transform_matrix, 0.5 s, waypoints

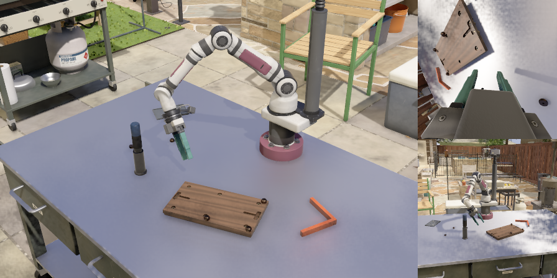R 377 -129 90, 8 54 -84, -21 -81 -54, 44. Camera 1370 1070 1114, -58 -63 -52, -72 69 -3
matrix: 0.973 -0.214 0.084 0.377 -0.225 -0.812 0.538 -0.129 -0.047 -0.543 -0.839 0.090; gripper: 0.044

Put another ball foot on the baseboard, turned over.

matrix: 0.609 -0.749 0.260 0.341 -0.676 -0.319 0.664 -0.175 -0.415 -0.580 -0.701 0.077
